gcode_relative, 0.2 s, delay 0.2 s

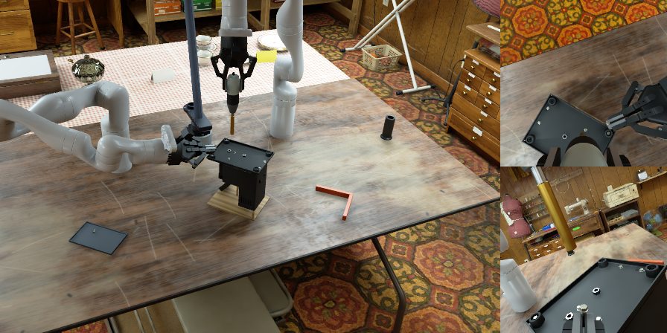R 404 -119 244, -7 97 -22, 93 -1 -36, 2. L 407 -43 456, 28 -10 -95, -34 -94 0, 36. Camera 1738 -633 1211, -73 36 -58, 41 91 5

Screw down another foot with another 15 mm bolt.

T1 G91 G1 X-1.1 Y16.1 Z-0.4 A0.9 B1.4 C-0.3 S0.0
T2 G91 G1 X0.0 Y0.0 Z0.0 A0.0 B0.0 C0.0 S0.3
